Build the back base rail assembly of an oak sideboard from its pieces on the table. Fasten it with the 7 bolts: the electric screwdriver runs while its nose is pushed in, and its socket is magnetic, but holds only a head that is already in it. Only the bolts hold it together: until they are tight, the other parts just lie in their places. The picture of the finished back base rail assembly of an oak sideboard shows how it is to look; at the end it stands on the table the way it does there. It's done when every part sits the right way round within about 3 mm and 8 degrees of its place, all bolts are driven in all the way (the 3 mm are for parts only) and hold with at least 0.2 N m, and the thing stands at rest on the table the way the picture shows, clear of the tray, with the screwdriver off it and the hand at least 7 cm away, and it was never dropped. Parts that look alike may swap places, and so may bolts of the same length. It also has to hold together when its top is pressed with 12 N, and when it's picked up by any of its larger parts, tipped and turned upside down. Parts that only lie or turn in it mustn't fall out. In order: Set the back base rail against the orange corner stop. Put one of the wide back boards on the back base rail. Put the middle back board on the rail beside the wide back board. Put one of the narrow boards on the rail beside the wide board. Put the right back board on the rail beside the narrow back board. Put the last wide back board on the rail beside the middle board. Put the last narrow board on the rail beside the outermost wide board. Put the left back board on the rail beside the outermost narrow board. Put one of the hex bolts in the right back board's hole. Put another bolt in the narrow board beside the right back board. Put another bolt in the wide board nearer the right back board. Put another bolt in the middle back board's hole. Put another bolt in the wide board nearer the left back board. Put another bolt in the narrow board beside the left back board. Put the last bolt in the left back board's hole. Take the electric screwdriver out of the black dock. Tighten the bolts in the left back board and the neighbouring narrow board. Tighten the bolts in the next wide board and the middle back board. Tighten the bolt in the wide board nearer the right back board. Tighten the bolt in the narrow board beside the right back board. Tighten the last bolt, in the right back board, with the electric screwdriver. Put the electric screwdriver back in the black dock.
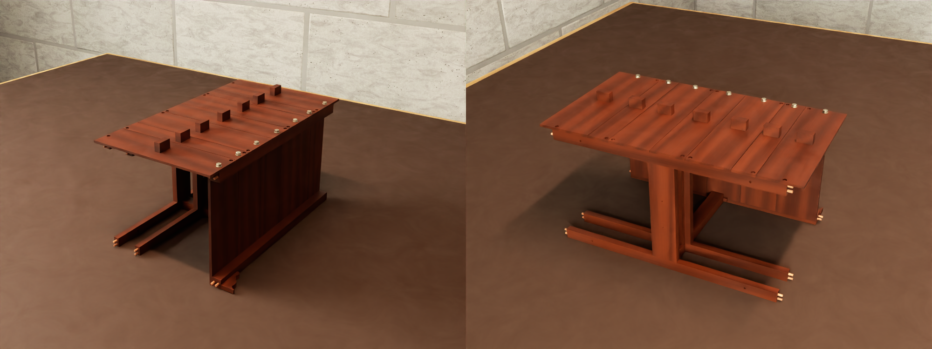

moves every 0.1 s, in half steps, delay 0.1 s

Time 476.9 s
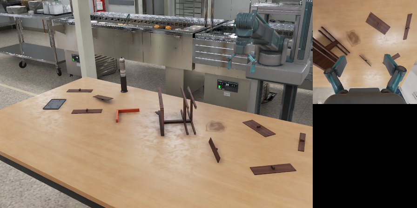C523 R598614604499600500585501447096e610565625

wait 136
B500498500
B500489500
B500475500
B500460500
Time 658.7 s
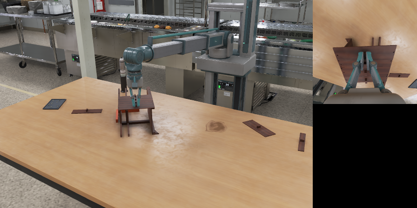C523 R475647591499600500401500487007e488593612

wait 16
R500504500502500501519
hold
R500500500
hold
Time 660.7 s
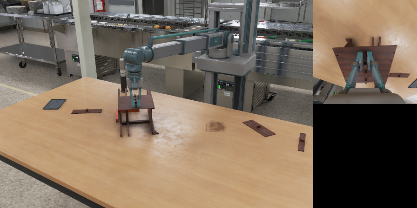C523 R475647591499600501401499487019e488593612

hold
hold
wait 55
R500496500
R499476502
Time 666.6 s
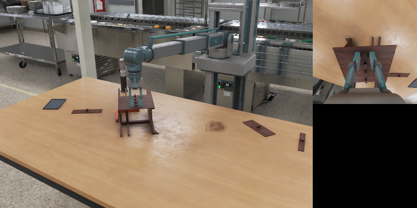C523 R475647591499600501401499487026e488593612

R491456508
R467444532498502499500
R439444557
R413456580498504499500
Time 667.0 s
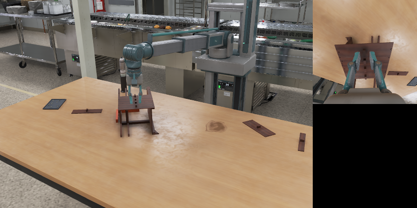C523 R474642592499600501401499487026e487588613

R397468592
R389482598500504500500
R386492599
R386500601500504500500
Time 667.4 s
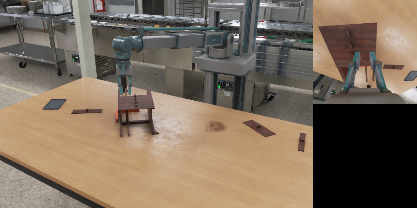C523 R462636603499600500401499489026e474583625

R383506602500504500500
R383516602500504500500
R384526601500504500500
R386536599
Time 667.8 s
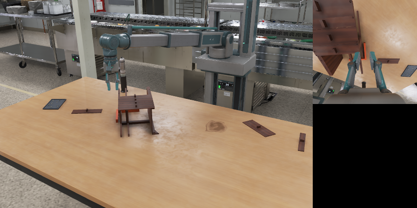C523 R442636620500600500400500491026e459583639

R390546600500504500500
R395558598500504500500
R398568596
R396576596500504500500
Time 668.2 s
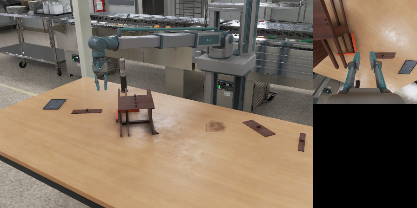C523 R425643635500600500400500493026e443589653

R396582594500504500500
R399584593
R404586588500504500500
R410588581
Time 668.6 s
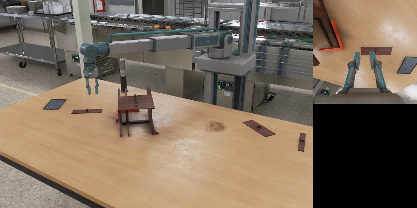C523 R411653648500600500400500495026e429600666

R420588570
R443580552499502502500
R465566531
R485544514
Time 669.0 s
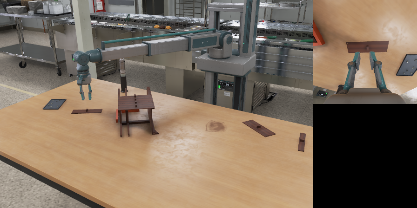C523 R397668661501600500400501496026e417612676

hold
R498508501500500500500
hold
R500500500
